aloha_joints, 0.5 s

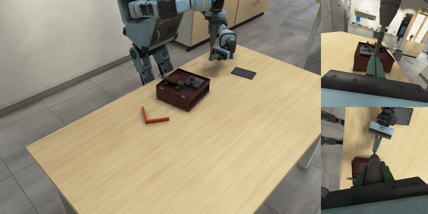R joints 126 14 -90 91 105 -93 138, 461 -11 1104, 0 0 -100, 87 49 0, 36. L joints 54 31 -54 90 -47 47 -89, 461 0 921, -2 -100 -4, -100 2 1, 1. Torso joints 459. Base. Camera 1332 -1324 1768, -55 55 -62, 71 70 0
[0.944, 0.546, -0.948, 1.563, -0.826, 0.825, -1.560, 0.01, 2.197, 0.242, -1.576, 1.580, 1.837, -1.631, 2.408, 0.33, 0.459, 0.000, 0.000, 0.000]

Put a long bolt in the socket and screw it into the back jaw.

[0.941, 0.543, -0.943, 1.564, -0.819, 0.827, -1.565, 0.00, 2.198, 0.241, -1.575, 1.580, 1.837, -1.633, 2.409, 0.00, 0.459, 0.000, 0.000, 0.000]
